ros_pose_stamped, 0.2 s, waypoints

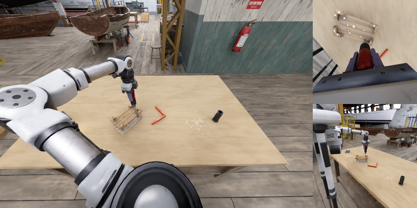R 737 152 238, 0 0 -100, 99 -15 0, 36. Base. Head 0 46. Camera 250 0 679, 69 0 -72, 0 -100 0
pose: {position: {x: 0.7370, y: 0.1522, z: 0.2382}, orientation: {x: 0.758, y: 0.652, z: -0.001, w: 0.001}}
gripper: {position: 0.0361}
base: {forward: 0.0000, left: 0.0000, turn_left: 0.000}
head: {pan: -0.001, tilt: 0.804}

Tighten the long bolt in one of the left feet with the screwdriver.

pose: {position: {x: 0.7370, y: 0.1527, z: 0.2341}, orientation: {x: 0.759, y: 0.652, z: -0.002, w: 0.000}}
gripper: {position: 0.0000}
base: {forward: 0.0000, left: 0.0002, turn_left: 0.000}
